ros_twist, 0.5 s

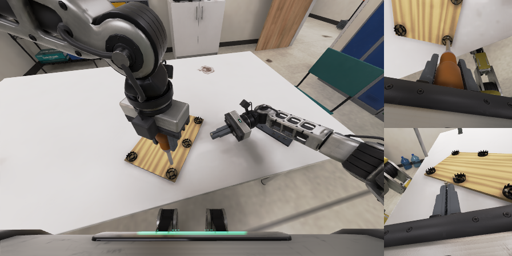R 396 -85 60, -33 92 -21, 94 33 0, 2. L 278 64 202, -1 1 -100, -39 -92 0, 37. Base. Head 0 52. Camera 115 0 465, 62 0 -79, 0 -100 0

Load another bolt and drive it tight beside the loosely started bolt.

right_twist: {linear: {x: 0.000, y: 0.000, z: 0.000}, angular: {x: 0.00, y: 0.00, z: 0.00}}
right_gripper: {position: 0.000}
left_twist: {linear: {x: 0.029, y: -0.037, z: 0.015}, angular: {x: 0.00, y: -0.02, z: -0.15}}
left_gripper: {position: 0.027}
cmd_vel: {linear: {x: 0.000, y: 0.000}, angular: {z: 0.000}}
head: {pan: 0.00, tilt: 0.00}
